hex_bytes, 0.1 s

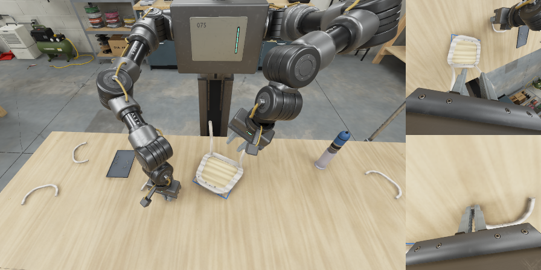R -150 701 308, 0 100 0, -96 0 29, 7. L 92 443 365, -31 92 23, -79 -38 48, 30. Base. Camera 713, -1 74 67, 100 2 0

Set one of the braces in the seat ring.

800800800800800800FFF8AA88A8667DD805855BB1800800800
